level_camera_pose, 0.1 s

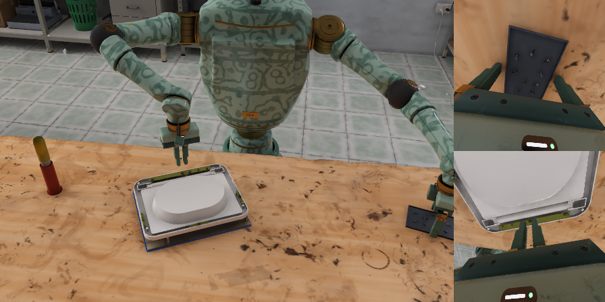R -140 815 1033, 0 100 -1, -95 0 -33, 12. L 618 919 882, -1 100 0, -40 0 -92, 109. Base. Camera 937, 0 60 80, 100 0 0
R465704508500600499405500467012 L654730471499600500460500408109 B500500500

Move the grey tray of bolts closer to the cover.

L654731470499600500460500408109
